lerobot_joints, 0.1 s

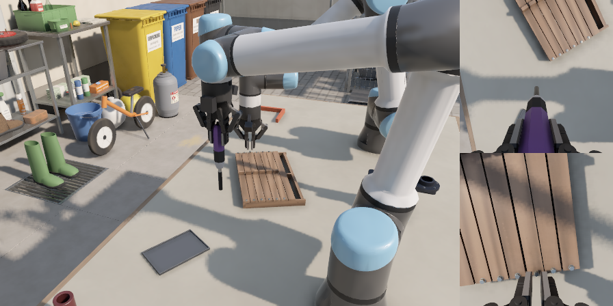R joints 18 14 118 133 90 -88, 488 -142 828, -1 0 -100, 96 28 -1, 9. L joints 10 -9 110 102 90 95, 450 215 1023, 0 0 -100, -100 9 0, 27. Camera 72 1046 1454, 34 -82 -47, -93 -38 -2
{"right_j1.pos": 17.7, "right_j2.pos": 14.3, "right_j3.pos": 118.5, "right_j4.pos": 132.6, "right_j5.pos": 89.8, "right_j6.pos": -88.5, "right_grip.pos": 10, "left_j1.pos": 10.1, "left_j2.pos": -8.6, "left_j3.pos": 110.4, "left_j4.pos": 101.8, "left_j5.pos": 90.1, "left_j6.pos": 95.0, "left_grip.pos": 32}

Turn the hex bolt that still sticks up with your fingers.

{"right_j1.pos": 17.7, "right_j2.pos": 15.0, "right_j3.pos": 118.8, "right_j4.pos": 133.5, "right_j5.pos": 89.9, "right_j6.pos": -87.2, "right_grip.pos": 11, "left_j1.pos": 10.1, "left_j2.pos": -8.6, "left_j3.pos": 110.2, "left_j4.pos": 101.6, "left_j5.pos": 90.1, "left_j6.pos": 95.0, "left_grip.pos": 20}
